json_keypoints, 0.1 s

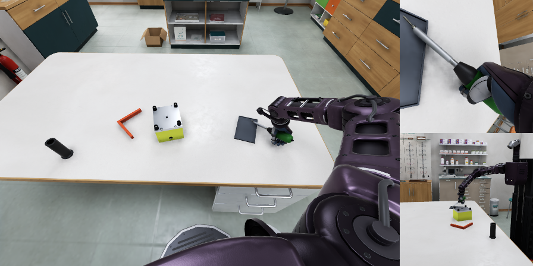R 396 -466 783, -34 27 -90, 17 -92 -35, 0, tips 13 35 101, 17 37 104, 4 32 102, -10 38 102, -24 41 91. Base. Head -18 54. Camera 121 -27 1397, 56 -18 -81, -31 -95 0
{"arm": {"points": [437.2, -498.5, 890.7, 394.4, -456.3, 786.3, 397.8, -474.8, 779.4], "thumb": [12.5, 34.8, 101.0], "index": [17.5, 37.4, 103.5], "middle": [4.2, 31.6, 101.7], "ring": [-10.1, 38.2, 102.2], "little": [-24.1, 40.6, 90.6]}, "base": [0.0, 0.0, 0.000], "head": [-0.316, 0.941]}

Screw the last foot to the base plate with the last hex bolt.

{"arm": {"points": [440.2, -498.0, 891.9, 397.6, -456.0, 787.4, 401.0, -474.4, 780.5], "thumb": [17.9, 64.5, 83.9], "index": [13.5, 8.7, 81.8], "middle": [4.9, 24.8, 96.7], "ring": [-10.1, 38.8, 102.2], "little": [-25.8, 38.4, 90.0]}, "base": [0.1, -0.1, 0.000]}
